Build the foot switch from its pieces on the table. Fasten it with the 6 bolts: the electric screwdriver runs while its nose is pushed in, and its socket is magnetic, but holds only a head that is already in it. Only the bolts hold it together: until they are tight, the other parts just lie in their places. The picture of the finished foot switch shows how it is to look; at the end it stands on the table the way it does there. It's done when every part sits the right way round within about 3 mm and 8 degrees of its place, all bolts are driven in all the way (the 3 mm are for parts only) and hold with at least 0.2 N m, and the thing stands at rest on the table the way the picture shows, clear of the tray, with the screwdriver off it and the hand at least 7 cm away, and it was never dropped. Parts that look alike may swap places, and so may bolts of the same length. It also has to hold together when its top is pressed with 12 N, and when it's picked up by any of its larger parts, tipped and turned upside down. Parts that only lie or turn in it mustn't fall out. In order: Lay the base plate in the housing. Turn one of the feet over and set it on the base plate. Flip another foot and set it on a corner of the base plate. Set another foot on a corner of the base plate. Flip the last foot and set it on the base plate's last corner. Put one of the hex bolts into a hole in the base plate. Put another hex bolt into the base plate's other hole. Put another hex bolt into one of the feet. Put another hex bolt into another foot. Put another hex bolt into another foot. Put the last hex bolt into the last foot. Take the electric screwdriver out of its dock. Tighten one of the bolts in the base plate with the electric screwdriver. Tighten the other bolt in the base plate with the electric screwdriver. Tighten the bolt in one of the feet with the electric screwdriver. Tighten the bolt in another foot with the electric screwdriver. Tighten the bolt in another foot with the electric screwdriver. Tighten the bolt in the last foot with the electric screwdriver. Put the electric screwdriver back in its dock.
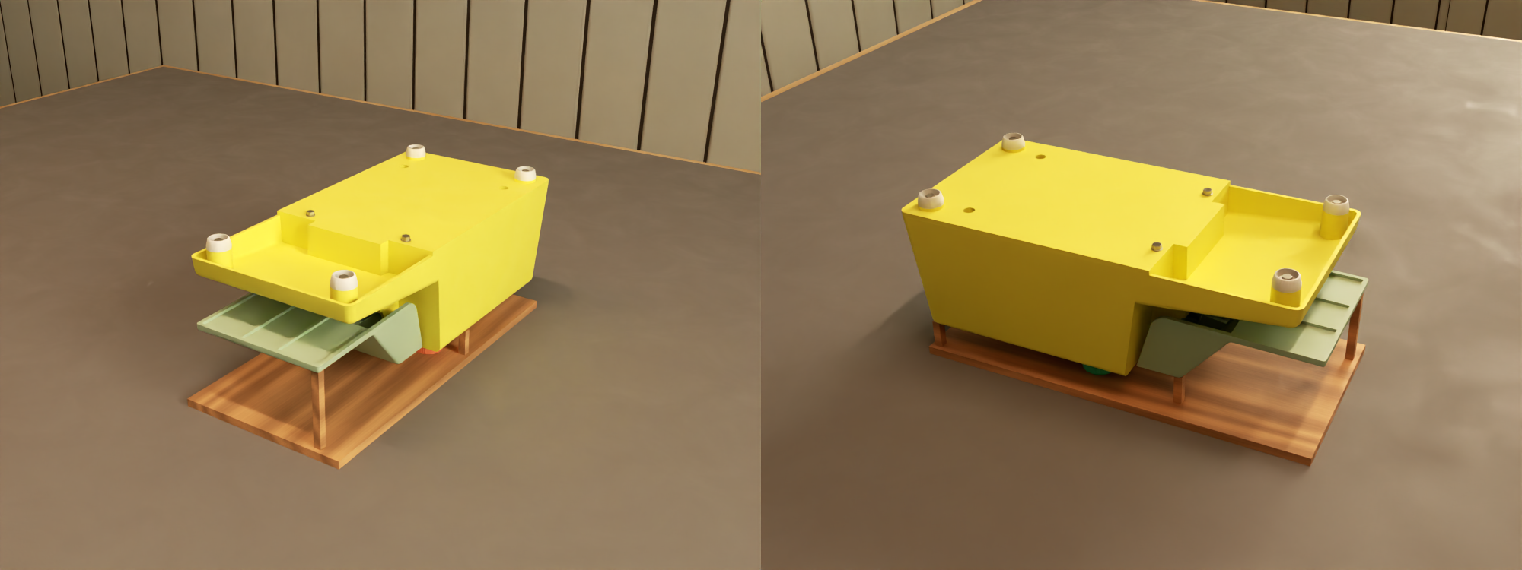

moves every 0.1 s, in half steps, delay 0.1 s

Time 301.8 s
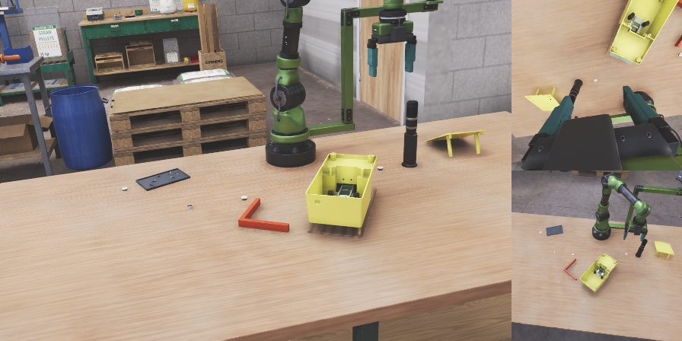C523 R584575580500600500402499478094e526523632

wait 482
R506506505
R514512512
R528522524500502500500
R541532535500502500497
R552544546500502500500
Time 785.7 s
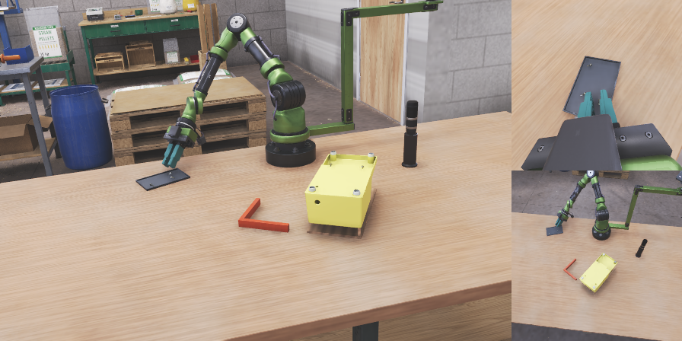C523 R416646620461569439416500554017e481550687

R500516500
R500508503
R500504503500500500506
R500502500
hold
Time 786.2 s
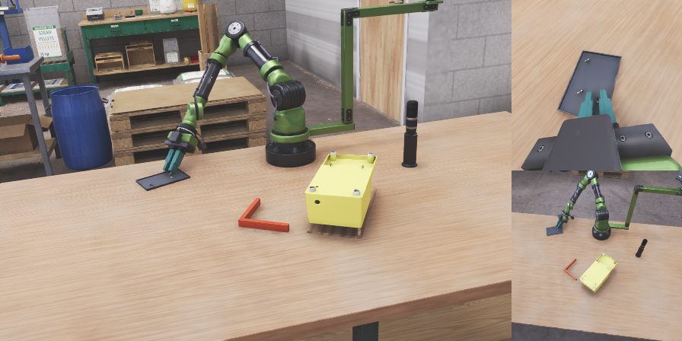C523 R416650620461568439416500554013e479555690

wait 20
R500502500500500500487
hold
hold
hold
hold
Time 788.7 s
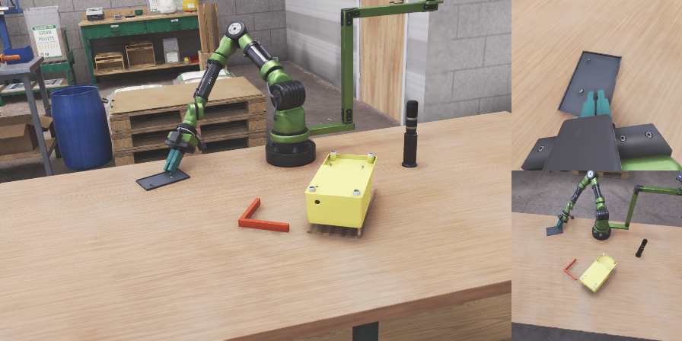C523 R416650620461568438416500554006e479555691

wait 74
R500498500
R500494500
R505480496503502498500e506464471
R508462491504502495500
R512446483504502492500
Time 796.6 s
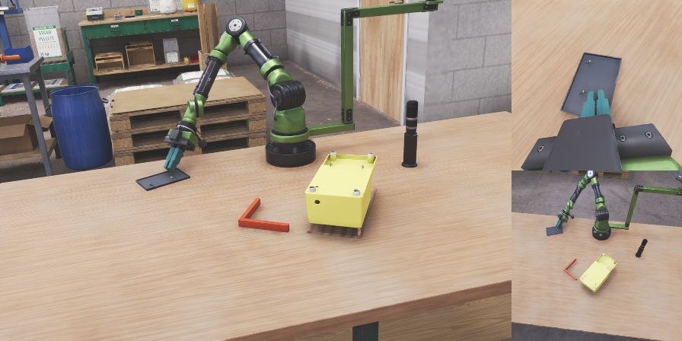C523 R417647619461570440416500554006e480552688

R518432477506504488500
R521422472508506487500e554410385
R525414467509504486500e569426392
R527412465510506483500e578442400
R527412465511506482500
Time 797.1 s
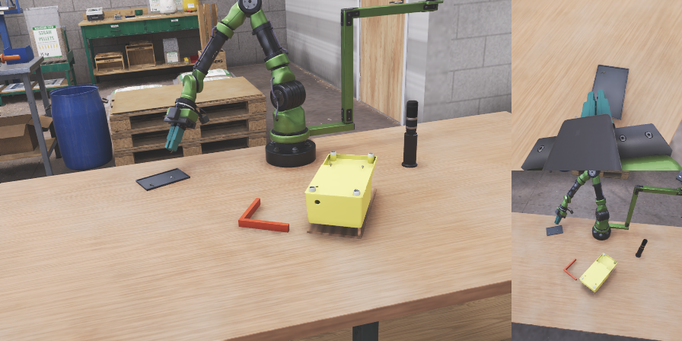C523 R422627612467578447419505558006e492529661

R526412468510506483500
R525412467510508483500
R528418464510508483500
R534426462512506483500
R542444456514504485500
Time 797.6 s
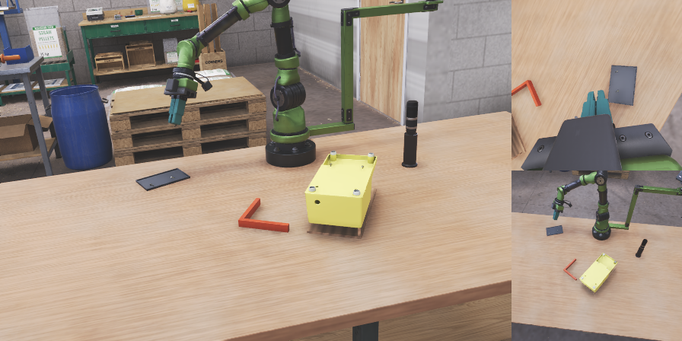C523 R430604603476587458425511565006e513522636

R550462450515502484500
R560484443515500484500
R569502439517498482500
R579512442517498482500
R582512446518498484500
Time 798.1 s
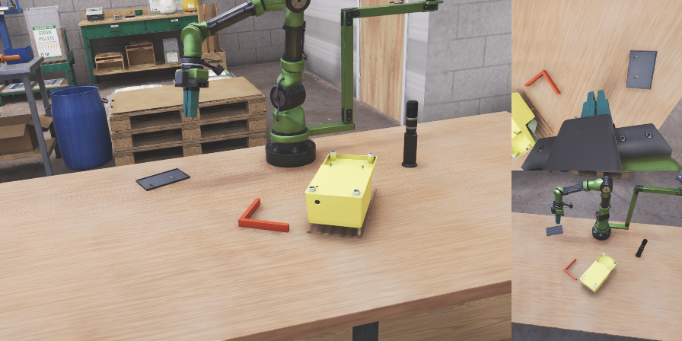C523 R446598589489596472427512568006e525524623

R586510451516498485500
R591508458516498485500e542514483
R594506462516498485500
R595502464515498484500
R590504460515500484500
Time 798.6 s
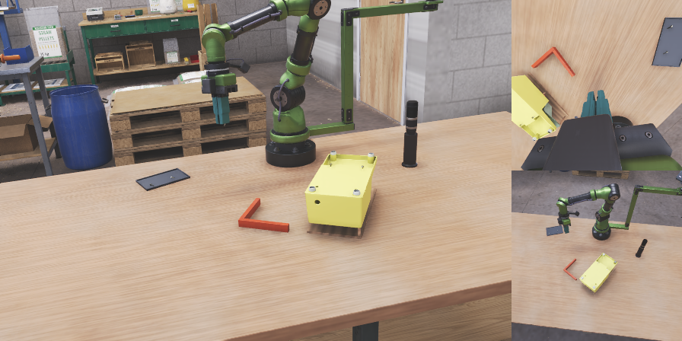C523 R471600577503599488428510569006e537528615

R583508454515502486500
R571514442513504488500
R562518429513504488500
R552520419512506489500e500528440
R547520415510506490500
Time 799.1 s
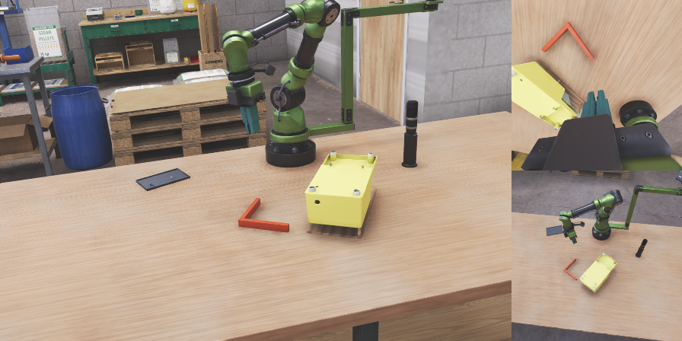C523 R491604561514599502431509572006e543533609

R544522415511506492500
R544522412511508492500e496546431
R544522412511508492500
R546522414510506490500
R546522414510506490500
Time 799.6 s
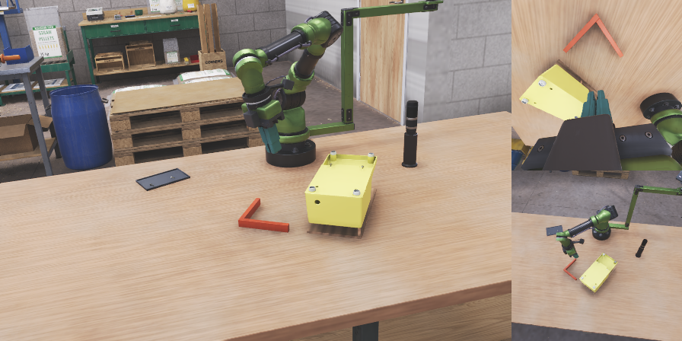C523 R503610538523596513437505577006e542544590

R546520414511508492500e477560439
R542522416510508493500
R540524420510506493500
R532524432508504494500
R522524449505504496500
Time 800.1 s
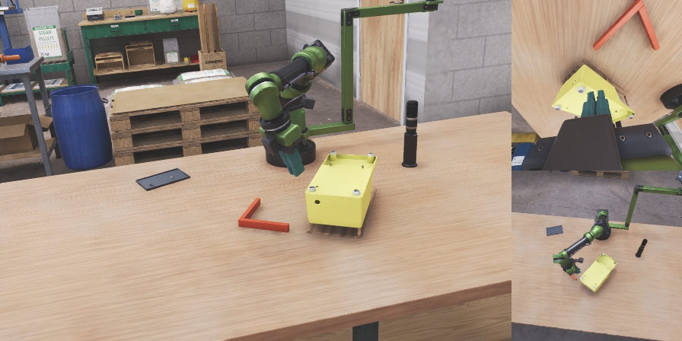C523 R515616516531592522442500581006e533560574

R513522468502504496500
R508516484
R502510493
hold
hold
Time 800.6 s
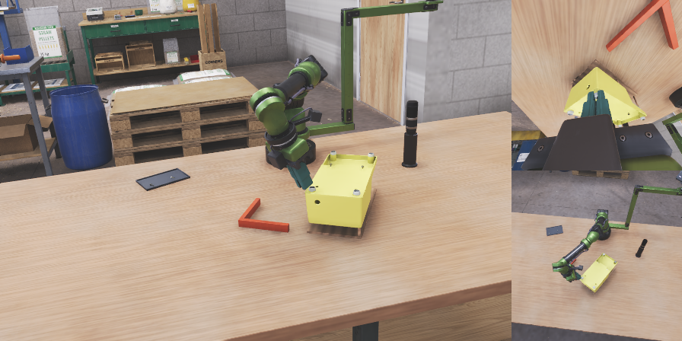C523 R518621510534591523444500583006e528569569

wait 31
R501500502
R504502502
R508502504
R509504506
R509506506
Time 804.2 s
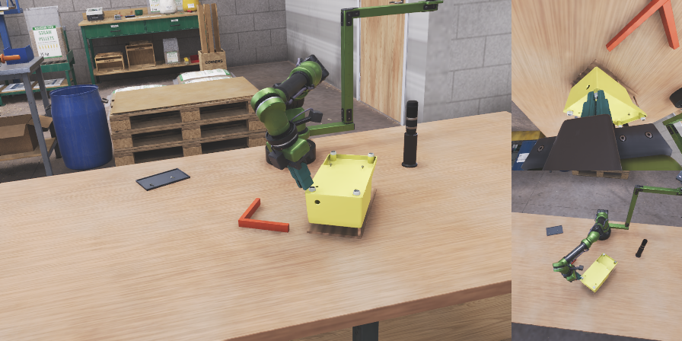C523 R519621510533591523444500583006e529568569

R508506504
R507506502
R504506502
R501506502
R500506500
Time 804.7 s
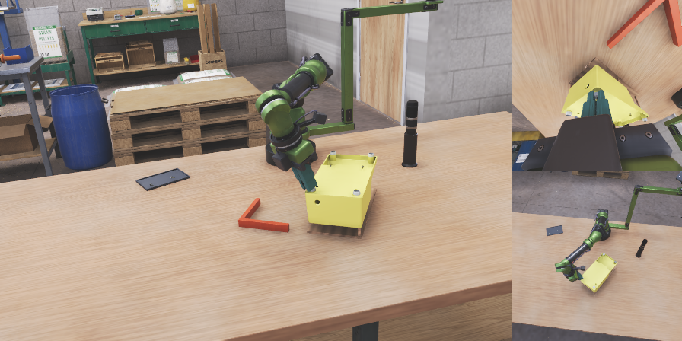C523 R521623511533591523444500583006e532568570

R500504500
hold
R500502500
R500502500
hold
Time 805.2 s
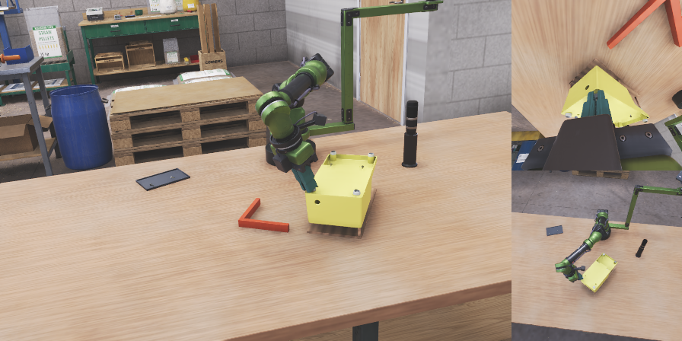C523 R521623511533591523444500583006e532568570

hold
hold
hold
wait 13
R503500500
hold
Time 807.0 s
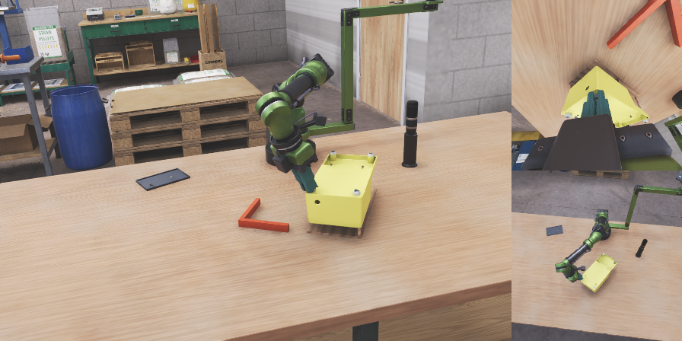C523 R521624511533591523444500583006e532568570

hold
hold
hold
hold
hold
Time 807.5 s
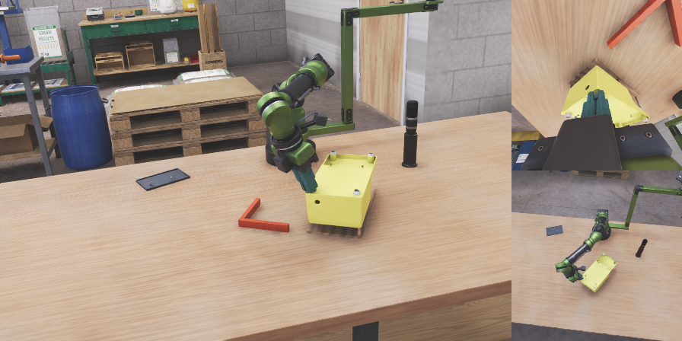C523 R521624511533591523444500583006e532568570

hold
hold
R500500500500500500514
R500500500500500500505
hold
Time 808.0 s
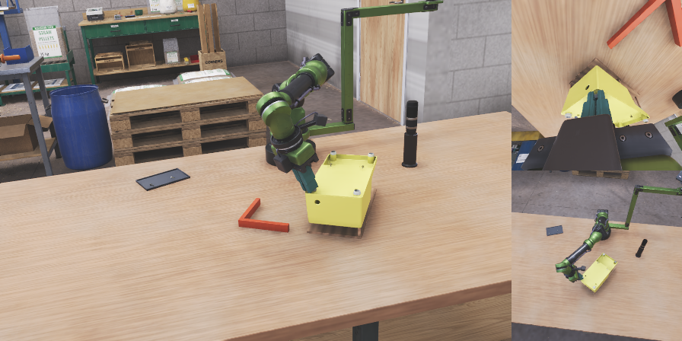C523 R521624511533591523444500583006e532568570

hold
hold
hold
hold
hold
